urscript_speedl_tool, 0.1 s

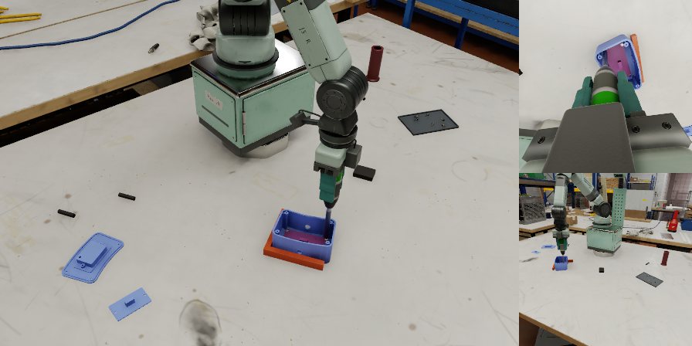R 144 656 721, 1 100 -1, -46 -1 -89, 35. Camera 816, 0 65 76, 100 0 0

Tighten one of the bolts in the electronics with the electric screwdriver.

speedl(in_tool([-0.002, 0.007, 0.000, 0.00, 0.00, 0.00]), a=5)
rq_move(255)
